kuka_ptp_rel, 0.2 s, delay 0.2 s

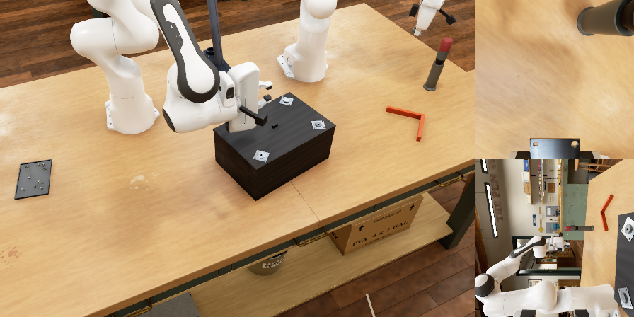R joints -14 1 31 147 104 81 -59, 449 -48 290, 0 100 0, 0 0 -100, 30. L joints -63 -7 -5 150 4 46 -27, 214 727 183, -1 -16 -99, 69 -72 11, 37. Camera 1279 -528 998, -64 30 -71, 43 91 0

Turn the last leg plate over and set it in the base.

L: PTP_REL {A1 2.18, A2 -2.01, A3 1.97, A4 -2.83, A5 2.34, A6 7.67, A7 5.70}
L: GRIP(28.7)
